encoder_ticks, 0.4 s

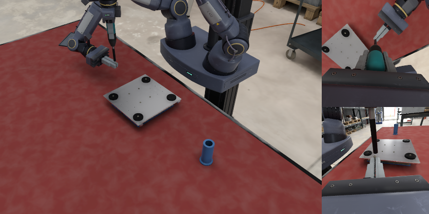R joints 7 60 -15 75 53 100 36, 481 -117 95, -34 93 -16, 94 35 0, 2. L joints -42 51 1 53 -16 90 9, 481 -109 255, 0 0 -100, -58 -81 0, 35. Torso joints 430. Base. Camera 1029 912 872, -46 -58 -67, -79 62 0
2133,2731,1875,2898,2649,3191,2462,2,1572,2625,2061,2656,1869,3067,2149,35,430,0,0,2048

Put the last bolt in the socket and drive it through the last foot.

2133,2731,1875,2898,2649,3191,2462,0,1574,2614,2061,2691,1868,3043,2154,1,430,0,0,2048
